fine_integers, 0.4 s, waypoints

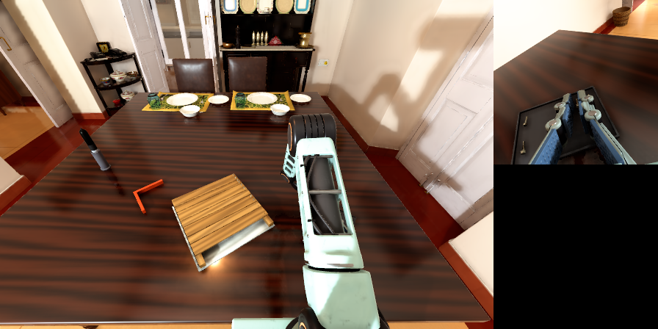R 392 -225 26, -58 -64 -50, -74 67 0, 10. Base. Camera 4 134 688, 75 -1 -66, -1 -100 0
39171,-22526,2627,8664,-19494,4957,1026,0,0,0

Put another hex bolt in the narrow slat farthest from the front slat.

39171,-22526,2227,8660,-19488,4962,1027,-5,7,0
